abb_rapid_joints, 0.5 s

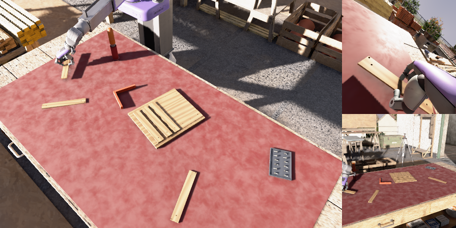R joints -19 90 242 -32 -75 68, 819 177 19, -2 2 -100, 72 -70 -3, 9, tips 17 26 105, 18 68 104, 7 32 70, -8 28 64, -17 31 57. Torso joints 480. Base. Camera 1377 1483 1092, -48 -41 -77, -64 77 0
MoveAbsJ [-19.1,90.3,242.1,-32.0,-75.4,67.7], vmax, fine, tool0;
g_MoveTo 9.1;
Set_thumb [17.2,25.9,104.9];
Set_index [17.9,68.0,104.2];
Set_middle [6.7,32.1,70.3];
Set_ring [-7.6,28.3,64.2];
Set_little [-16.9,30.7,56.7];
Set_torso [480.0];
Set_base [0.0,0.0,0.0];

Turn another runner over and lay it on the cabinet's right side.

MoveAbsJ [-19.1,97.0,247.9,-31.3,-81.1,64.1], vmax, fine, tool0;
g_MoveTo 0.0;
Set_thumb [17.2,31.9,102.9];
Set_index [18.8,61.0,101.2];
Set_middle [6.7,31.8,70.1];
Set_ring [-7.8,28.3,62.9];
Set_little [-16.4,30.8,57.3];
Set_base [-0.1,-0.1,0.0];
